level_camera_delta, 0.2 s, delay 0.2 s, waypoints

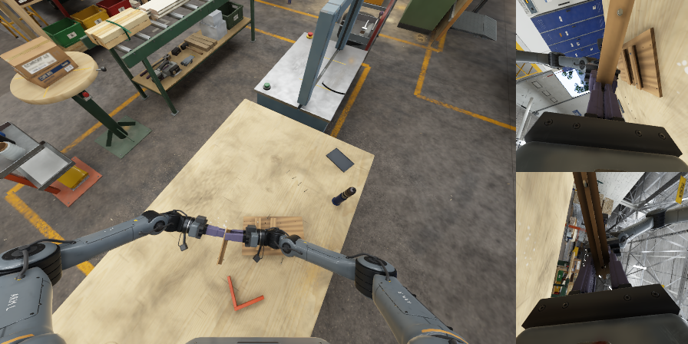R -126 771 80, -99 -15 6, 10 -87 -47, 28. L -153 763 86, 96 21 -19, -10 88 47, 6. Base. Head 0 64. Camera 930, 0 90 44, 100 0 0

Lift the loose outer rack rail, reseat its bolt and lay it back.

R500497498500499502472 L499502503501500501494 B500500500 E501500
